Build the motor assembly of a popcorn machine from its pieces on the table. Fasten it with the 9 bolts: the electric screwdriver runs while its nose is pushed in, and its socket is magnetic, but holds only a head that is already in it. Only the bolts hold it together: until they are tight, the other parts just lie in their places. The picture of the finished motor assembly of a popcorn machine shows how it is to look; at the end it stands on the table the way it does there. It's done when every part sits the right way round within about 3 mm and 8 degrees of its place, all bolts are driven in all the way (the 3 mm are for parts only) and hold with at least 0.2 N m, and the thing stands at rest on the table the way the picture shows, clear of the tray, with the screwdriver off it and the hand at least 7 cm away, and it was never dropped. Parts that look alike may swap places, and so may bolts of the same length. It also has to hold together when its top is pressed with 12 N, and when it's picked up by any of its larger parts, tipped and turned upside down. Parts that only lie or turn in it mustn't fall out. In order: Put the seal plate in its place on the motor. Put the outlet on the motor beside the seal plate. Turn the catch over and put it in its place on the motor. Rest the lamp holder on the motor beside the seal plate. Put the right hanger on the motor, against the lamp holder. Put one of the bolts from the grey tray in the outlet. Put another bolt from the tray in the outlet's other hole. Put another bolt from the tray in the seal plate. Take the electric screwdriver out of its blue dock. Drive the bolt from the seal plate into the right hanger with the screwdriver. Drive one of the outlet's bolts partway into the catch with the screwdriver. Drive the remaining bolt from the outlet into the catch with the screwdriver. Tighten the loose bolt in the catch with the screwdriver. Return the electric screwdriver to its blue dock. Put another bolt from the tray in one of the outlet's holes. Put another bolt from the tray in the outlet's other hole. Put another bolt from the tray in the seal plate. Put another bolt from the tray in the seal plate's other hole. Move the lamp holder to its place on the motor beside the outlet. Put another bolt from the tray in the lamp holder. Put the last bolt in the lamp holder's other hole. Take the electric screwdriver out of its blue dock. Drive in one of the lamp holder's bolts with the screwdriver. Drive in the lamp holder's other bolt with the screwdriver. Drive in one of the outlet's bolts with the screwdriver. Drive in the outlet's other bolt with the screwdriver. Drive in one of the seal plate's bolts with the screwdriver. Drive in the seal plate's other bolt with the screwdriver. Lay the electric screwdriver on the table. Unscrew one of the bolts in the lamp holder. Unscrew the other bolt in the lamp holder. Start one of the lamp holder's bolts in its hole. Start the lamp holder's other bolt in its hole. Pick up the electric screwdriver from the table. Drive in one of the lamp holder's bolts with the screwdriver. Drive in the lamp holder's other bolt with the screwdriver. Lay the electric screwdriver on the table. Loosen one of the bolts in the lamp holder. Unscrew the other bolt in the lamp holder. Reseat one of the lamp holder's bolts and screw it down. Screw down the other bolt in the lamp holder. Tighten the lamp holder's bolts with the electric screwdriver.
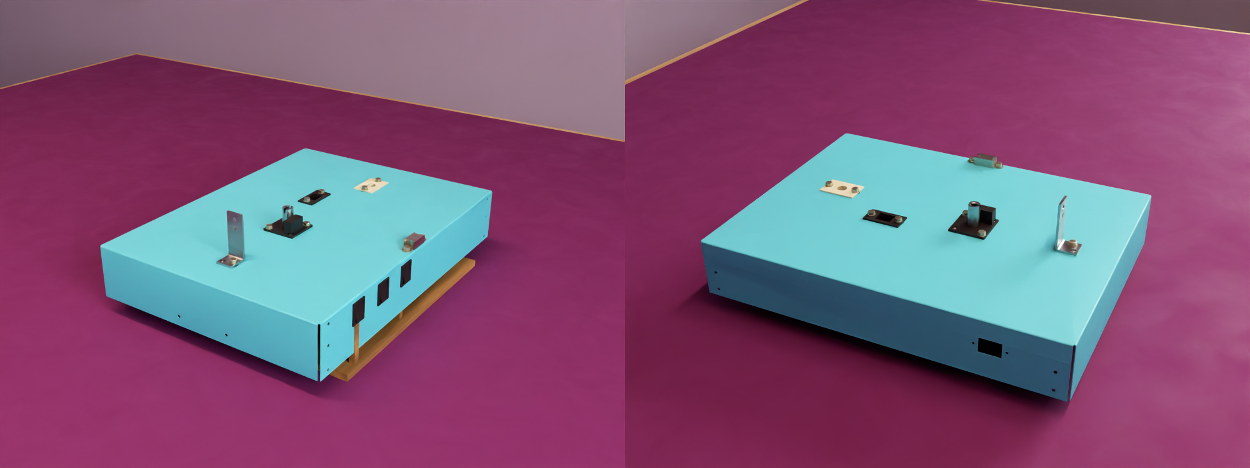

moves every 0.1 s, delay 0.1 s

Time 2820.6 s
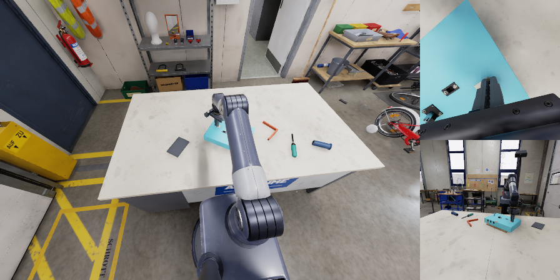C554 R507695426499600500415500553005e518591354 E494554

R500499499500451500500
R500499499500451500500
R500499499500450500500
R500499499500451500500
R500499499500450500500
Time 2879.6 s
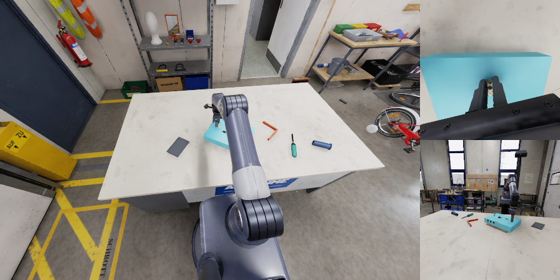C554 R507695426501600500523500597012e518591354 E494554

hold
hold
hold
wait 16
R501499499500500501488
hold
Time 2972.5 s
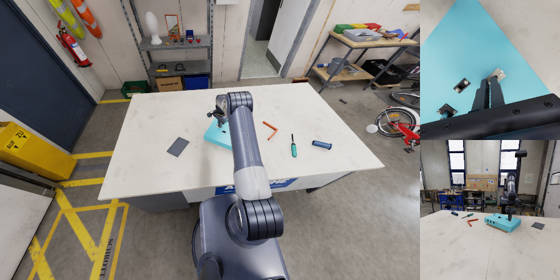C554 R513695423500600500425500566006e521587353 E494554

R500499499500450501500
R500499499500451501500
R500499499500450500500
R500499499500450500500
R500499499500450500500
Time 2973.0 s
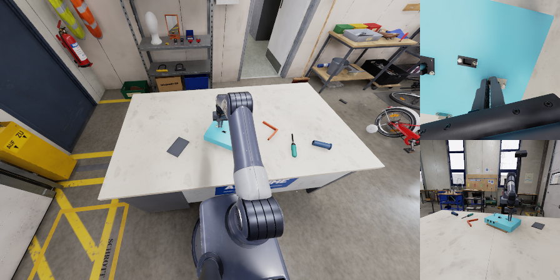C554 R513695423499600499401499486006e521588353 E494554

R500499499500450500500
R500499499500450500500
R500498499500451500500
R501498499500451500500
R501499499500450500500
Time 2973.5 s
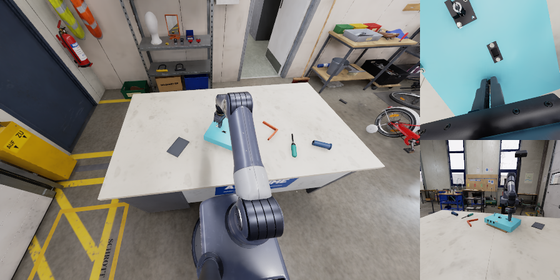C554 R517693421500600499463499407006e524586351 E494554

R501499499500450500500
R501499498500450500500
R501499499500450500500
R501499499500450500500
R501499499500450500500
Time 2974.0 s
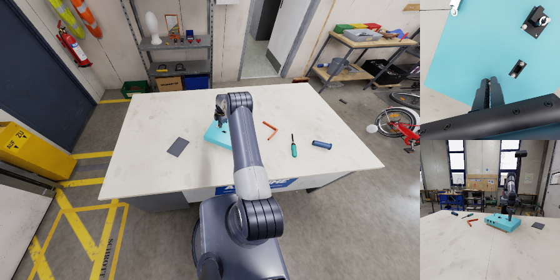C554 R517693421500600499554499416006e524586351 E494554

R501499499500451500500
R500499499500450500500
R500500499500457500500
R500500499500476500500
R501500499500492500500
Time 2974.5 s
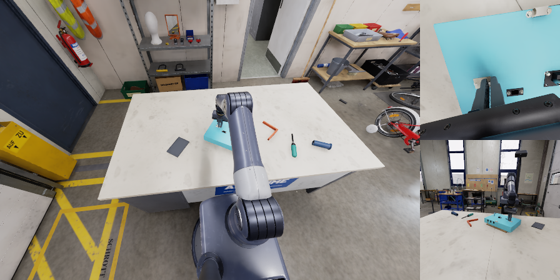C554 R513695423500600499598499478006e521588354 E494554

hold
hold
hold
hold
R501500499500500500515
R500500499500500500506
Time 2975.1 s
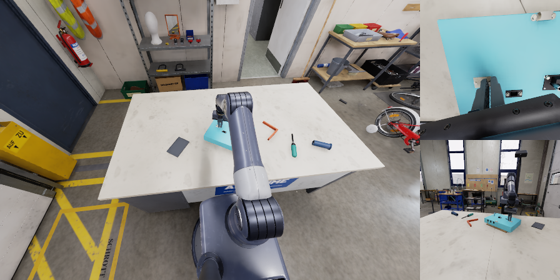C554 R513695423500600499598500479007e521588354 E494554

R500499499
R500498499500515500500
R500499499500536500500
R500499499500547500500
R501499499500549500500
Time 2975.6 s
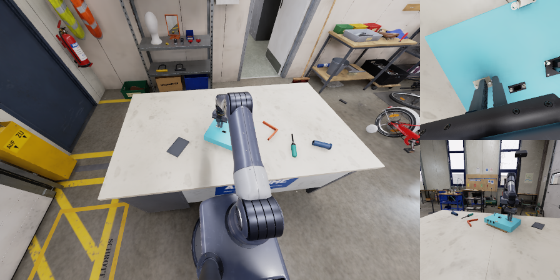C554 R513695423500600499579499439012e521588354 E494554

R501499499500550500500
R500499499500550500500
R500499499500549500500
R500499500500550500500
R501499500500550500500
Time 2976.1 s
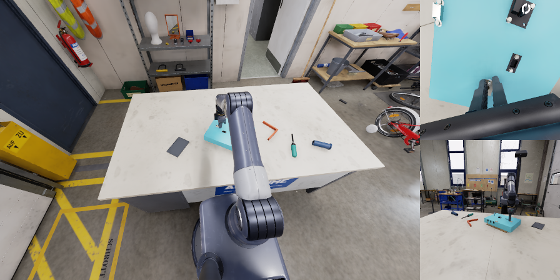C554 R513695423500600499496499400012e521588354 E494554

R500499499500550500500
R500499499500550500500
R500499499500549500500
R500499499500550500500
R500499499500550500500
